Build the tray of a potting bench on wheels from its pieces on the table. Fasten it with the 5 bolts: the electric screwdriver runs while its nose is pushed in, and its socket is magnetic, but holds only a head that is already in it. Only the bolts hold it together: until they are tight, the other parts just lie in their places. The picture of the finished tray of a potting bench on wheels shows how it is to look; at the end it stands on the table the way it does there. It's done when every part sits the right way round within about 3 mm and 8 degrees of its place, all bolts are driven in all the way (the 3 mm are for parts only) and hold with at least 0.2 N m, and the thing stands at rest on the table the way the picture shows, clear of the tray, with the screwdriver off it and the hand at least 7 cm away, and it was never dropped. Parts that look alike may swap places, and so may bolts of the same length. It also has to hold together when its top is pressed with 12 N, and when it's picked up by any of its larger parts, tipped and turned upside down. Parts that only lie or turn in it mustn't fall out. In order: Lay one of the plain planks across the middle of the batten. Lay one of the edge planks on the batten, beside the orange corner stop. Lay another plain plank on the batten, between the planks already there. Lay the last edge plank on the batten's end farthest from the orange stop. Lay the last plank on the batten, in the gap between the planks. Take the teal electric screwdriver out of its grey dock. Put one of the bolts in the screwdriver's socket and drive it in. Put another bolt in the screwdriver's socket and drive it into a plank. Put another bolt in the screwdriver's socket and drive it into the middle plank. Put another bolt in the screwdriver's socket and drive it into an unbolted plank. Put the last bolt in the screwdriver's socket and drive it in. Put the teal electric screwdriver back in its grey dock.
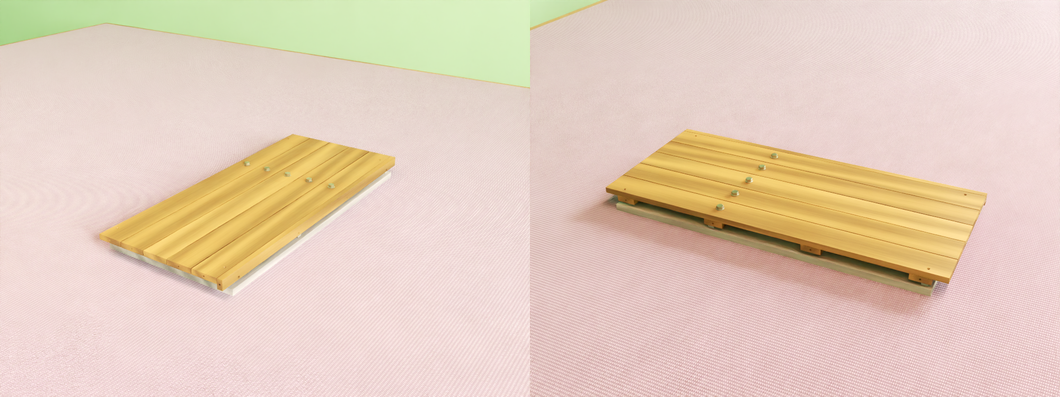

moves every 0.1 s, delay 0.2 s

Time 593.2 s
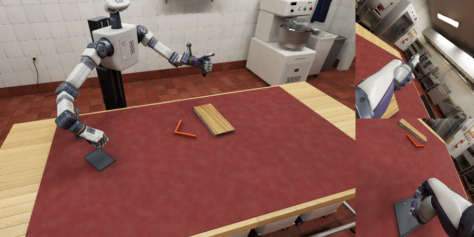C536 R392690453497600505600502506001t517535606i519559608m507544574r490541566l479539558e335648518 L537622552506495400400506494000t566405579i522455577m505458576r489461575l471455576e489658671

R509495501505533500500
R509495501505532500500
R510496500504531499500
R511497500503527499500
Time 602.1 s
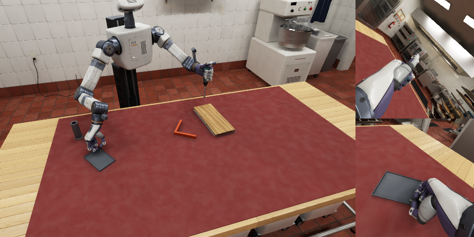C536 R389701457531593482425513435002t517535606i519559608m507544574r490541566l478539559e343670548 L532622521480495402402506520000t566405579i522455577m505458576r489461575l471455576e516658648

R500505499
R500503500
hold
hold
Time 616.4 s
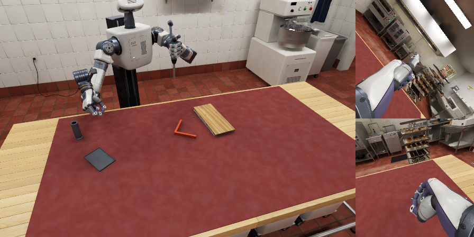C536 R403648466568573489477506403000t518541606i519554607m507545563r489543556l478541551e354674546 L481581508448495415415507552000t566405579i522456577m505458576r489461575l471455576e513632624

R513489508499490493500
R513489508499490493500
R513490509500490493500
R514493510500490493500
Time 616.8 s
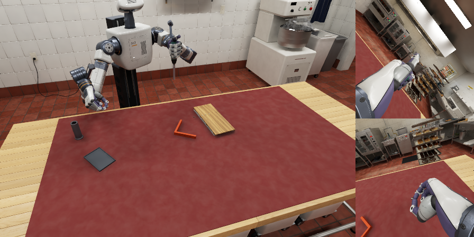C536 R409642470576565498493505400000t518541606i519554607m507545563r489543556l478541551e357674545 L481581508448495415415507552000t566405579i522456577m505458576r489461575l471455576e513632624

R516495510500490493500
R517495510500490493500
R517496510500490493500
R517497510501490493500
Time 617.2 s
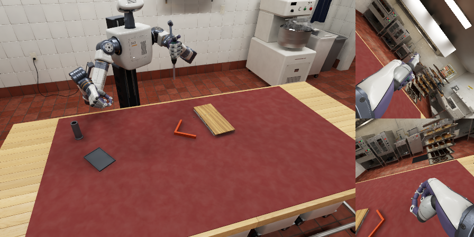C536 R415638474581558508507505400000t518541606i519554607m507545563r489543556l478541551e360674545 L481581508448495415415507552000t566405579i522456577m505458576r489461575l471455576e513632624

R518499510501489493500
R518499510501489492500t500503498
R519501510502489492500
R519502511502489492500
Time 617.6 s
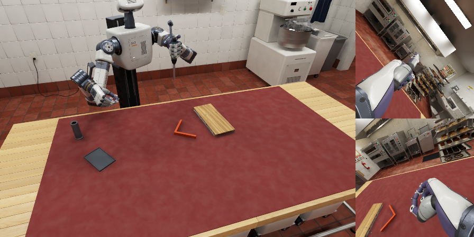C536 R422637478584550520521504402000t518541606i519554607m507545563r489543556l478541551e364675545 L481581508448495415415507552000t566405579i522456577m505458576r489461575l471455576e513632624

R519502511502488493500
R519501512502488493500
R520500512503488492500
R522501514504488492500
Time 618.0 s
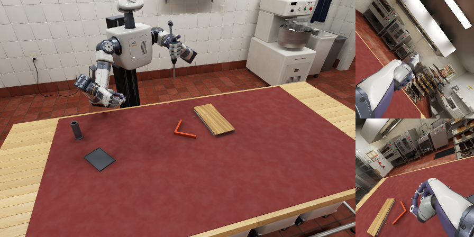C536 R429637482585541535536503407000t518541606i519554607m507545563r489543556l478541551e369677546 L481581508448495415415507552000t566405579i522456577m505458576r489461575l471455576e513632624

R523501514504487492500
R524501515504486492500
R525501515505486492500
R527501517505486492500
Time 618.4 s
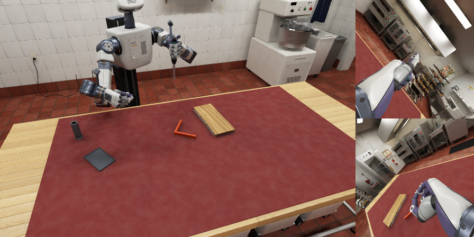C536 R438637488581530550552503414000t518541606i519554607m507545563r489543556l478541551e375677546 L481581508448495415415507552000t566405579i522456577m505458576r489461575l471455576e513632624

R529502518506486492500
R531502519507485492500
R531502519507485492500
R532503520507485492500
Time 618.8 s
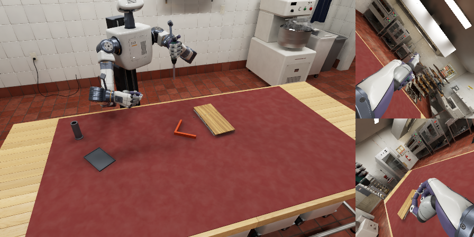C536 R448637495572518567567502426000t518541606i519554607m507545563r489543556l478541551e383677547 L481581508448495415415507552000t566405579i522456577m505458576r489461575l471455576e513632624

R534506520508485493500
R535508521508485494500
R536512522508485494500
R536516523508485494500e516496504
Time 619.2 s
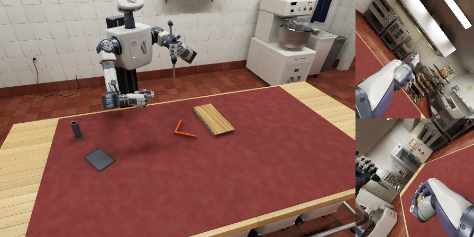C536 R460638503558503581581500442000t518541606i519554607m507545563r489543556l478541551e393677548 L481581508448495415415507552000t566405579i522456577m505458576r489461575l471455576e513632624

R534522522508486495500e507497501
R532526520508488496500e506496499
R531528518507490497500e508495498
R530528516506491498500e509492495
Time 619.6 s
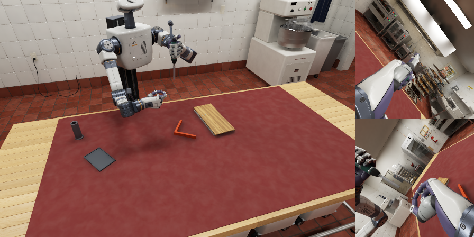C536 R474643512540490591592499460000t518541606i519554607m507545563r489543556l478541551e400675549 L481581508448495415415507552000t566405579i522456577m505458576r489461575l471455576e513632624

R527526514505492499500e509491494
R522521512503495499500
R517517511502497499500
R512512510
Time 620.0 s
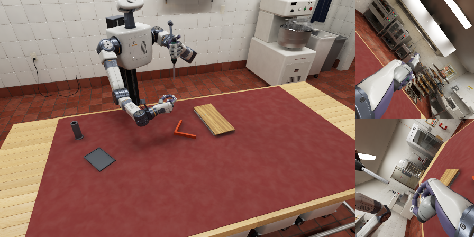C536 R485654519527480594596499473000t518541606i519554607m507545563r489543556l478541551e403672548 L481581508448495415415507552000t566405579i522456577m505458576r489461575l471455576e513632624

R506507506
R502503502
hold
hold
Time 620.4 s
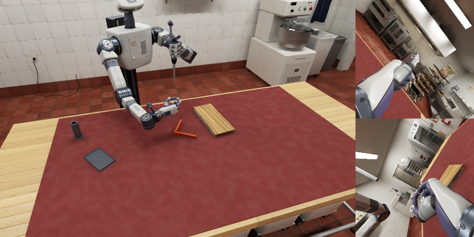C536 R490659522524478595597498475000t518541606i519554607m507545563r489543556l478541551e407671549 L481581508448495415415507552000t566405579i522456577m505458576r489461575l471455576e513632624

hold
hold
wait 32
R500500500501500499500 L500501500
R500500500503500496500 L501506499500498499500e500502501
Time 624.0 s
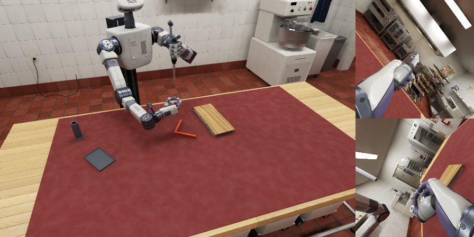C536 R490659522524478595597498475000t518541606i519554607m507545563r489543556l478541551e407671549 L481581508448495415415507552000t566405579i522456577m505458576r489461575l471455576e513632624

R500499501505500494500 L503511499500496499500
R500499501505500493500 L503516499501493500500
R500500501504500494500 L503520499501491500500
L503523499500488500500
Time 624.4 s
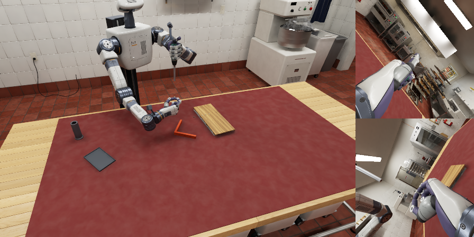C536 R490659522523473594597494475000t518541606i519554607m507545563r489543556l478541551e408671549 L482584507451495413413507549000t566405579i522456577m505458576r489461575l471455576e512633625

L504526499500485500500e485521496
L505527499501483500500e489514496
L505525499501484499500e493505496
L505523499500485500500e496500496
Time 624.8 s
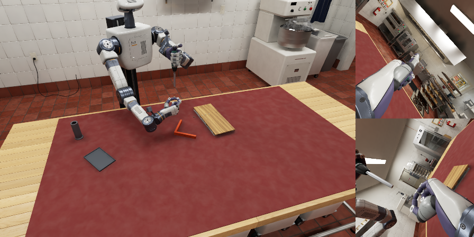C536 R490659522521470593596491475000t518541606i519554607m507545563r489543556l478541551e409671550 L484594507466495406406507533000t566405579i522456577m505458576r489461575l471455576e507642623

L504521499500488500500e499496497
L502520499500491500500e501494498
L501517499501494500500e502494499
L501513499
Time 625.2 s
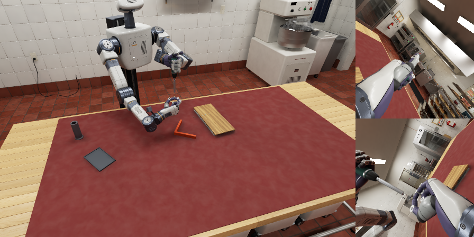C536 R490659522521470593596491475000t518541606i519554607m507545563r489543556l478541551e409671550 L487603506484495401401507516000t566405579i522456577m505458576r489461575l471455576e505643622

L500509499
L500505499
hold
hold
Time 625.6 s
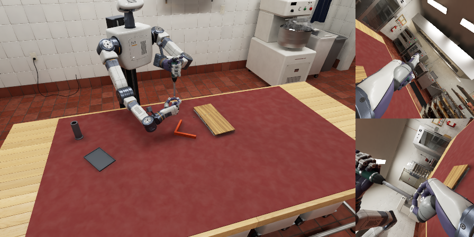C536 R490659522521470593596491475000t518541606i519554607m507545563r489543556l478541551e409671550 L487608506488495401401507512000t566405579i522456577m505458576r489461575l471455576e506642622

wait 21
Rt500503499
hold
R499499499499500499500
R499498499499501498500
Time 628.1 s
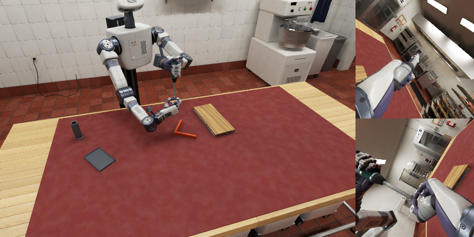C536 R490659522521470593596491475000t518541606i519554607m507545563r489543556l478541551e409671550 L487608506488495401401507512000t566405579i522456577m505458576r489461575l471455576e506642622

R499497499
R500497500
hold
R500498500
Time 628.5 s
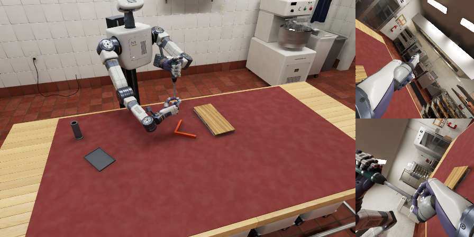C536 R490658522522470593596489474000t518541606i519554607m507545563r489543556l478541551e409671550 L487608506488495401401507512000t566405579i522456577m505458576r489461575l471455576e506642622

R500498500
R500497500
hold
hold
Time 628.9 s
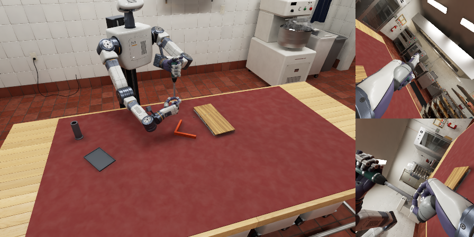C536 R490658522522470593596489474000t518541606i519554607m507545563r489543556l478541551e409671550 L487608506488495401401507512000t566405579i522456577m505458576r489461575l471455576e506642622

R501499501
hold
R501499502499500501500
R501499502498500502500
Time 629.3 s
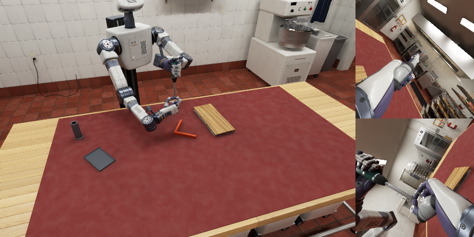C536 R490657522522470593596489474000t517541606i519554607m507545563r489543556l478541551e409671550 L487608506488495401401507512000t566405579i522456577m505458576r489461575l471455576e506642622

R500500501496500503500
R500500500495500504500
R499499499495500505500
R498499499496500506500
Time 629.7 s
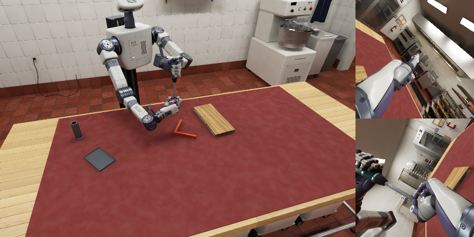C536 R491657523522473594596490474000t518541606i519554607m507545563r489543556l478541551e409671550 L487608506488495401401507512000t566405579i522456577m505458576r489461575l471455576e506642622

R498499499496500505500
hold
R500501500
R500502500
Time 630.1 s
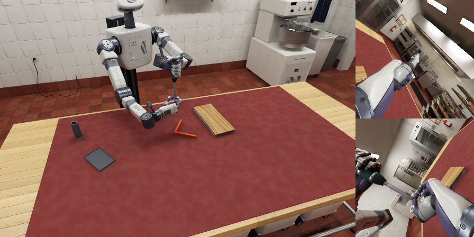C536 R490657522524480595597496475000t518541606i519554607m507545563r489543556l478541551e407671549 L487608506488495401401507512000t566405579i522456577m505458576r489461575l471455576e506642622

R500503500
R500503500
hold
hold
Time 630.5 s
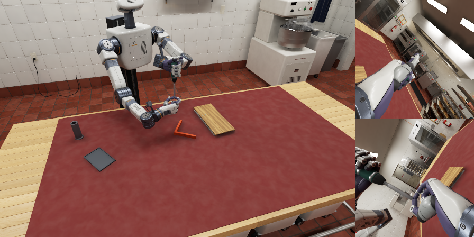C536 R490657522524481595597496475000t518541606i519554607m507545563r489543556l478541551e407671548 L487608506488495401401507512000t566405579i522456577m505458576r489461575l471455576e505643622

hold
hold
hold
hold
hold
Ri501495496
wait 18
R500501500t500502499i501498498
Rt500499500i500501500
R500502498t500497500i500502500
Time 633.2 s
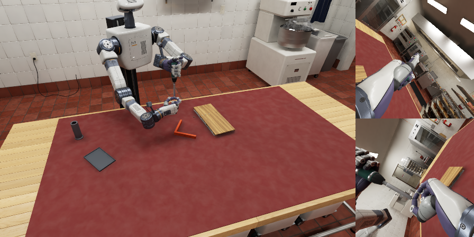C536 R490658522524481595597496475000t518541606i519554607m507545563r489543556l478541551e407671548 L487608506488495401401507512000t566405579i522456577m505458576r489461575l471455576e505643622

R499502495t500495500i499505500
R498503489t500493500i499507500m500499503r500498502l500499502
R497504484t500494501m500499507r500499504l500499503
R496506483499499502500m500498507r500498507l501497504 L504502501
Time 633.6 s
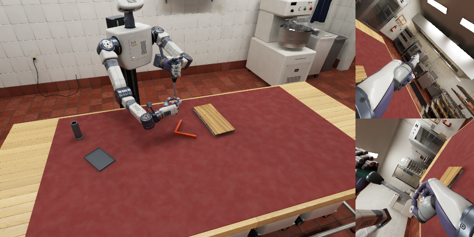C536 R490659521524481595597496475000t518538606i519556607m507545563r489543556l478541551e407670548 L487608506488495401401507512000t566405579i522456577m505458576r489461575l471455576e506642622

R496508484498499504500t499498500m499500506l501499505 L510505503
R496511487497499508500i499501501m499500505r500500504 L519509505e511503512
R498513490495499511500r500500502l500500503 L527512508
R498514494494498514500m500500502r500500502 L535517511
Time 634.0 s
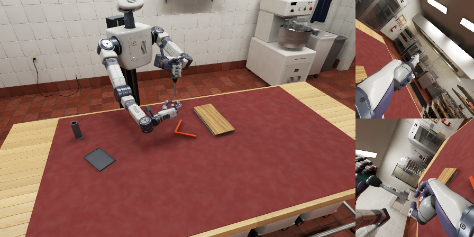C536 R489661515524483596597498476005t518532607i518561607m507543571r490541562l479539555e409664542 L489609506488495401401507512000t566405579i522456577m505458576r489461575l471455576e506643623

R498513497493498515500l500500502 L540521513e519509527
R497514500493498516500 L546524514
R498514501493498516500r500499501 L549526515e512519530
R499514502494498513500 L551527517e504528530
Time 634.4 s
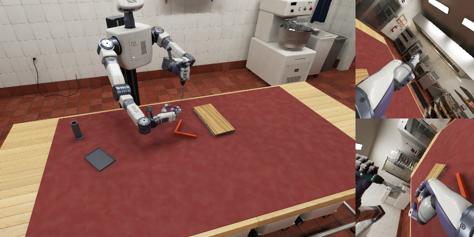C536 R488667512524493597597513477006t517532606i518562608m506543574r490541565l478539559e408659538 L501615510488495401401507512000t566405579i522456577m505458576r489461575l471455576e512646631

R499513501495498510500 L551526518e498532529
R499510501496499506500 L552525519e494532526
L551525519e491529522
L550526519e488527519
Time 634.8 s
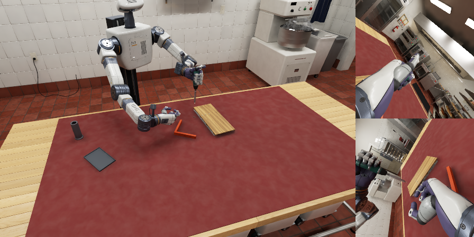C536 R487673513521505598593528478006t517532606i518562608m506543574r490540566l478539559e406658537 L521626515488495401401507512000t566405579i522456577m505458576r489461575l471455576e515655642

L546526519
L538527516
L530526512
L519525507500500500500e488514502
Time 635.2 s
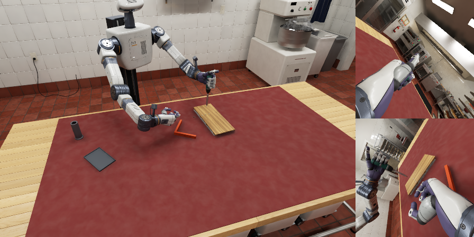C536 R487674513521507598593530478006t517532606i518562608m506543574r490540566l478539559e406659537 L538634522487495401401507512000t566405579i522456577m505458576r489461575l471455576e511666650

L510521503
L502515500
hold
L499501500
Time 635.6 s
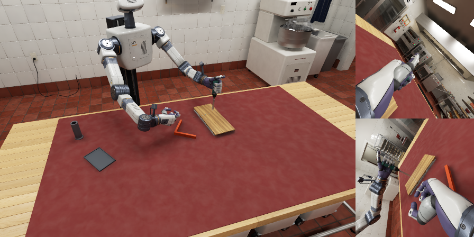C536 R487674513521507598593530478006t517532606i518562608m506543574r490540566l478539559e406659537 L549646526487495401401507513000t566405579i522456577m505458576r489461575l471455576e508670652

hold
hold
hold
hold
